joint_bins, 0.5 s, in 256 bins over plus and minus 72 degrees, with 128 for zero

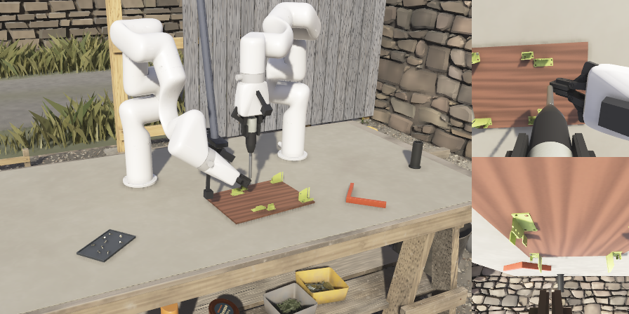R joints 14 7 0 142 80 53 39, 430 -86 108, 1 81 -59, -100 1 0, 2. L joints 48 12 -1 94 0 75 48, 429 -60 282, 0 0 -100, 3 -100 0, 34. Camera 1772 -748 765, -84 40 -36, 43 91 1

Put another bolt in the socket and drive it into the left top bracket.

128 128 128 128 128 128 128 44 128 127 128 129 128 127 129 57
